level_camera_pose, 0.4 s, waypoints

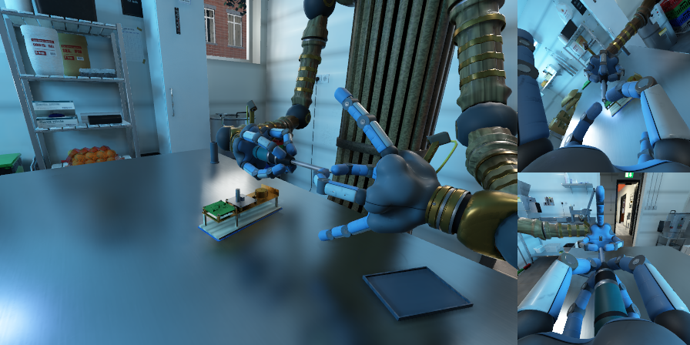R 62 141 528, 56 1 -83, -59 71 -39, 24, tips 0 -19 177, 20 3 178, -2 24 178, -22 0 177. L 133 140 437, -59 0 81, 81 0 59, 18, tips 0 19 163, 140 0 163, -1 -18 163, -139 0 164. Base. Camera 345, 0 32 95, 100 -1 0
R516535382556501417441571461024t500500500i500500500m500500500r500500500 L533535359441500581581500559018t500500500i500500500m500500500r500500500 B500500500

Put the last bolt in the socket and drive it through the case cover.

R515535383556501417441571461009t504526483i461499470m502460471r537503472 L536535356441500581581500559015t500499500i506500495m500501500r493500494
